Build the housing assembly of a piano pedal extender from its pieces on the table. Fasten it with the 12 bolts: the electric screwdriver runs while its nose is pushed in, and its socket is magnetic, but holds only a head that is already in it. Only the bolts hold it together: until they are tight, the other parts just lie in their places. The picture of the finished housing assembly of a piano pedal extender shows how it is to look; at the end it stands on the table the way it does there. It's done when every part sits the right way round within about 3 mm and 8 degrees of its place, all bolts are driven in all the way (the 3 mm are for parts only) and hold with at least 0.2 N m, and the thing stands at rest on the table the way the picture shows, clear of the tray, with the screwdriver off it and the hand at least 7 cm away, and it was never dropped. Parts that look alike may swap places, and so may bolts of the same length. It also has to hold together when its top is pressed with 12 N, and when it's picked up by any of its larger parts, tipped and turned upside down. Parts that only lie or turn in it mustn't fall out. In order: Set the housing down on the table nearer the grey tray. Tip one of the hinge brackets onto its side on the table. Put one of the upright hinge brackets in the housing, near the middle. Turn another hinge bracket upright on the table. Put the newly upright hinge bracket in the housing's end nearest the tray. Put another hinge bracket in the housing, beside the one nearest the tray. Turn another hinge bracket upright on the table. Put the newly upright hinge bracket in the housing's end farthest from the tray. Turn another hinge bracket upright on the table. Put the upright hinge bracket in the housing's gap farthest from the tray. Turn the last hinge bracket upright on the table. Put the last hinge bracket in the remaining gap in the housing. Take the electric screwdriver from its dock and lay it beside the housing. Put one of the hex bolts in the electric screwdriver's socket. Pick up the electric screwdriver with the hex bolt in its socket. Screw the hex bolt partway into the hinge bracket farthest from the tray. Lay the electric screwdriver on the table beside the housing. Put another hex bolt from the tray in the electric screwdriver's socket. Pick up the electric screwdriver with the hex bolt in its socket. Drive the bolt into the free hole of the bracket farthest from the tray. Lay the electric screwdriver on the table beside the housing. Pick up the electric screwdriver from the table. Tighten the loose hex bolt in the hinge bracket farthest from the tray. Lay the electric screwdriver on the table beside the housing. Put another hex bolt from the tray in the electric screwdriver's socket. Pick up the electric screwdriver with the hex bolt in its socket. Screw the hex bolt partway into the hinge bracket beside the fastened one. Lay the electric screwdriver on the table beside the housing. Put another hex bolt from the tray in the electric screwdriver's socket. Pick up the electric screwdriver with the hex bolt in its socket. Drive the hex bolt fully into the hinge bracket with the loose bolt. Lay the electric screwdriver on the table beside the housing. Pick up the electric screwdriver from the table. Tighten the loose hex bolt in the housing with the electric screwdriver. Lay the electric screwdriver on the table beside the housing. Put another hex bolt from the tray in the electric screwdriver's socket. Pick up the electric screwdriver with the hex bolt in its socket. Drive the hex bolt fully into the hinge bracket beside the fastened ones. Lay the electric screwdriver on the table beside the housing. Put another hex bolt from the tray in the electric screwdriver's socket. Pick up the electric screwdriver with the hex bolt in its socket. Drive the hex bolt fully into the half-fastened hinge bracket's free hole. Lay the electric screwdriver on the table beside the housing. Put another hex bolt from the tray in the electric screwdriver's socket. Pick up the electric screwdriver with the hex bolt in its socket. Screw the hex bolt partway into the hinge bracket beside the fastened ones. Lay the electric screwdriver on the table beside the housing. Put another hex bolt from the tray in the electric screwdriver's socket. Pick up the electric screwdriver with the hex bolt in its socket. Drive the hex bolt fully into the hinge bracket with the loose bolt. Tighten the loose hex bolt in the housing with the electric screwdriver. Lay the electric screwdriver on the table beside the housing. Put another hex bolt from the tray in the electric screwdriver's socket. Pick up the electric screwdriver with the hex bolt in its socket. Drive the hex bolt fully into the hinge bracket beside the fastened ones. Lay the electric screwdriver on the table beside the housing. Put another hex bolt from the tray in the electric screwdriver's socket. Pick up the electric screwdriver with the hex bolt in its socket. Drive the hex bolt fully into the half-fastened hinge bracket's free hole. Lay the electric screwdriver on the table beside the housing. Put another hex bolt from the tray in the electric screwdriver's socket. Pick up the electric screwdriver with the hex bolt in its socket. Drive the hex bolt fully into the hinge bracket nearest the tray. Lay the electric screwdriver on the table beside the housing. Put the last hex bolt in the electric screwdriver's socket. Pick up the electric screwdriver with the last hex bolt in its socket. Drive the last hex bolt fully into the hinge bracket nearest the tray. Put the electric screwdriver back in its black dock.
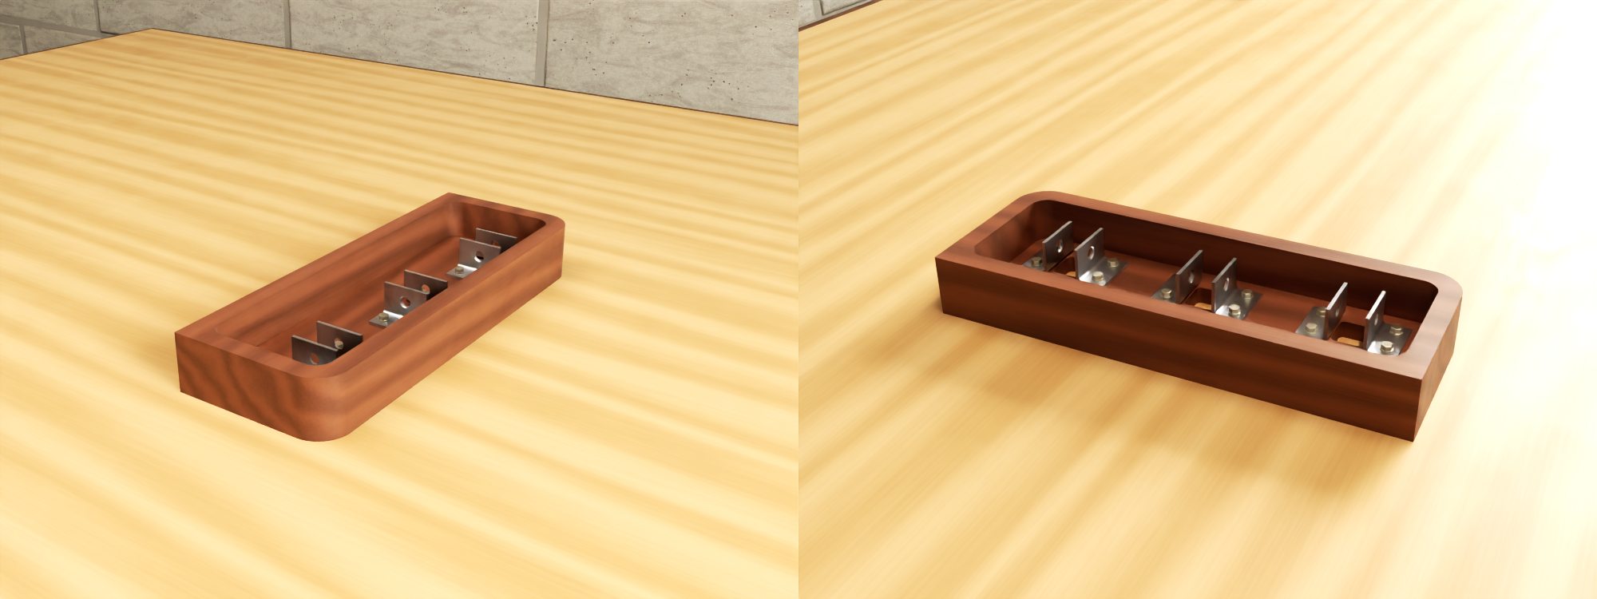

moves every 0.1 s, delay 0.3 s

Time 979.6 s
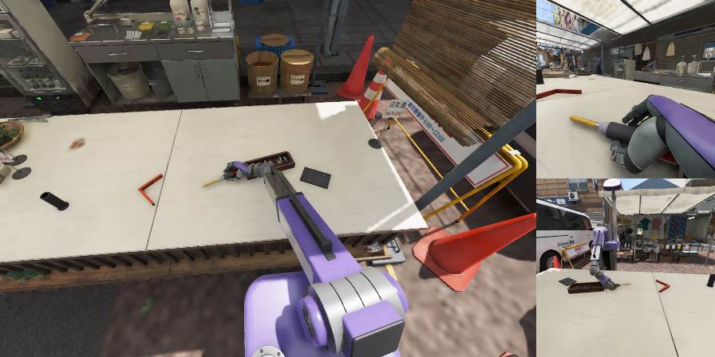C554 R447721414432572482447470579040t521527619i521582623m504582623r488584619l473584606e503684382 E495554

hold
hold
hold
hold
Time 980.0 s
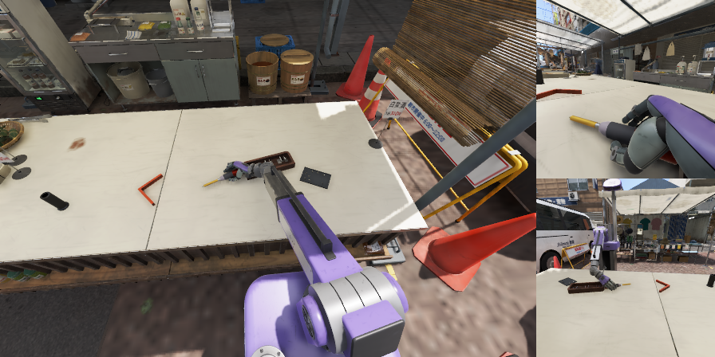C554 R447721414432572482447470579040t521527619i521582623m504582623r488584619l473584606e503684382 E495554

hold
hold
hold
hold
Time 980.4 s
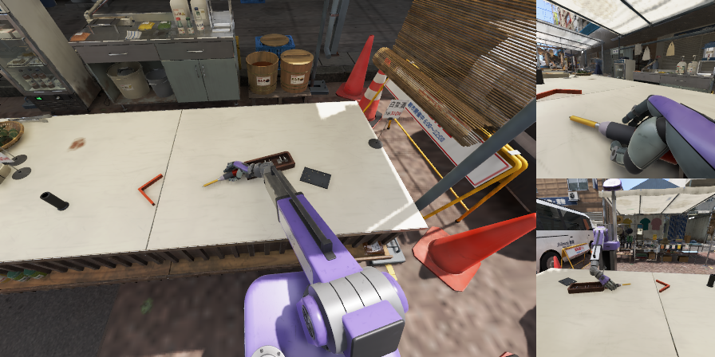C554 R447721414432571482447470579040t521527619i521582623m504582623r488584619l473584606e503684382 E495554

hold
hold
hold
hold
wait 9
